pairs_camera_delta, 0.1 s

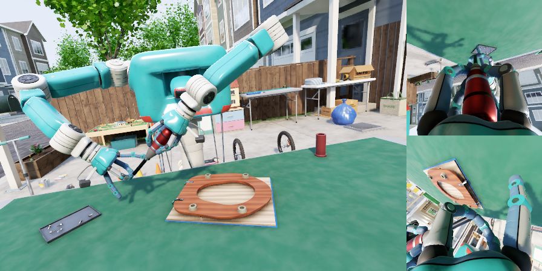R -221 129 673, 77 56 31, -22 -22 95, 0, tips 0 -5 110, 78 0 121, 0 6 111, -75 0 122. L -140 33 648, -63 75 22, 37 53 -76, 28, tips 0 24 122, 18 0 122, 0 -18 123, -24 0 122. Base. Camera 382, -12 -96 -25

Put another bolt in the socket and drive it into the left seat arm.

R: position x=+1 y=-1 z=+0 rotation rx=-0.1 ry=+0.0 rz=-0.1 thumb thumb_x=+0 thumb_y=+4 thumb_z=-3 index index_x=+0 index_y=+0 index_z=+0 middle middle_x=+0 middle_y=-8 middle_z=-6 ring ring_x=+0 ring_y=+0 ring_z=+0 | L: position x=-2 y=+2 z=+1 rotation rx=+0.0 ry=+0.1 rz=+0.0 grip=-14 thumb thumb_x=+1 thumb_y=-30 thumb_z=-19 index index_x=-37 index_y=+2 index_z=-29 middle middle_x=+4 middle_y=+36 middle_z=-28 ring ring_x=+41 ring_y=+2 ring_z=-32 | base forward=+0 left=+0 turn_left=+0.0
